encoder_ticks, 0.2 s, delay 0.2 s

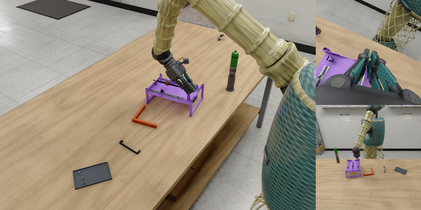R joints 130 9 -36 108 9 -69 153, 458 -527 147, -65 22 -72, 32 95 0, 6. Torso joints 608. Base. Camera 414 646 946, 14 -78 -61, -99 -15 -3
3525,2147,1638,3271,2146,1265,3791,6,608,0,0,2048

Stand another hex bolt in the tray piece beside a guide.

3519,2149,1640,3271,2148,1270,3790,5,608,0,0,2048
